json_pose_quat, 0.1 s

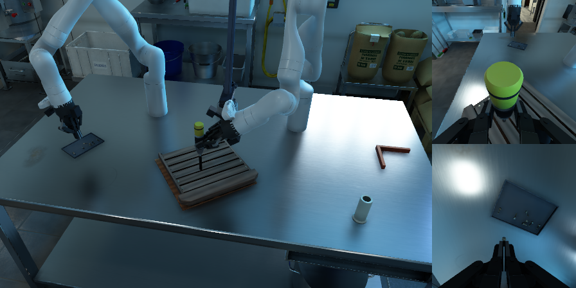R 425 -531 108, 0 16 -99, -100 7 2, 2. L 493 -6 193, -1 -81 -59, -100 1 0, 31. Camera 1415 218 914, -78 -15 -61, -19 98 0
{"right": {"position": [0.425, -0.531, 0.108], "rotation": [0.054, -0.679, 0.730, 0.060], "gripper": 0.002}, "left": {"position": [0.493, -0.006, 0.193], "rotation": [0.324, 0.627, -0.633, 0.319], "gripper": 0.031}}

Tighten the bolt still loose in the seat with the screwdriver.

{"right": {"position": [0.432, -0.518, 0.113], "rotation": [0.082, -0.730, 0.674, 0.079], "gripper": 0.000}, "left": {"position": [0.522, -0.046, 0.193], "rotation": [0.315, 0.642, -0.618, 0.327], "gripper": 0.000}}
